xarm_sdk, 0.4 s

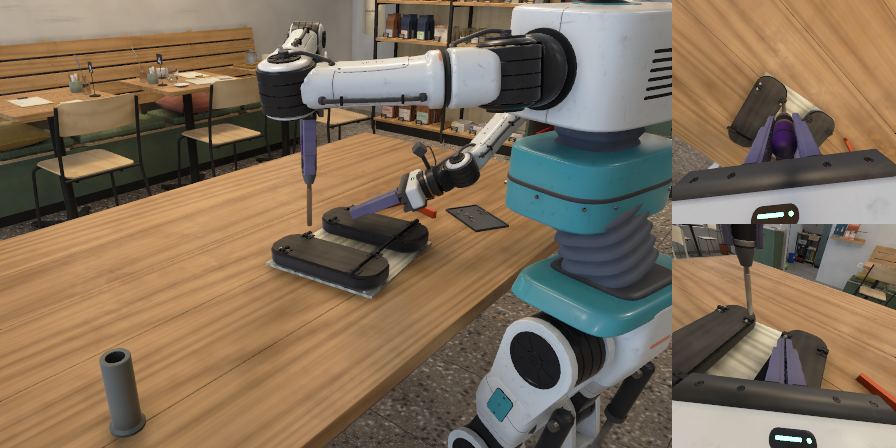R 485 179 74, 63 63 -45, 71 -71 0, 2. L 490 304 205, 0 1 -100, 92 -40 0, 32. Base. Camera -483 880 565, 76 -51 -40, -55 -83 0
right.set_servo_cartesian([485.5, 179.4, 73.6, 179.5, -63.1, 45.5])
right.set_gripper_position(11)
left.set_servo_cartesian([490.2, 304.2, 204.9, 180.0, -0.4, 66.4])
left.set_gripper_position(213)
base.move(0.0, 0.0, 0.0)

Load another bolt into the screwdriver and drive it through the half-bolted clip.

right.set_servo_cartesian([486.5, 179.6, 54.5, 179.7, -63.7, 45.1])
right.set_gripper_position(3)
left.set_servo_cartesian([489.9, 304.2, 205.9, 180.0, -0.4, 66.4])
left.set_gripper_position(0)
